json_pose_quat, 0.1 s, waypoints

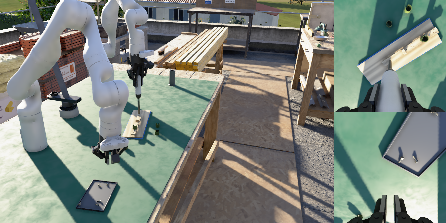R 486 -431 97, -22 26 -94, -77 -64 1, 10. L 390 63 218, 0 0 -100, -33 -94 0, 32. Camera 958 -1223 702, -28 86 -42, 95 31 1
{"right": {"position": [0.486, -0.431, 0.097], "rotation": [0.070, -0.893, 0.416, 0.157], "gripper": 0.010}, "left": {"position": [0.390, 0.063, 0.218], "rotation": [0.002, 0.986, -0.169, 0.000], "gripper": 0.032}}

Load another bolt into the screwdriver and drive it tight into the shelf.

{"right": {"position": [0.486, -0.464, 0.065], "rotation": [0.100, -0.804, 0.569, 0.141]}, "left": {"position": [0.390, 0.063, 0.219], "rotation": [0.004, 0.987, -0.162, 0.001], "gripper": 0.000}}
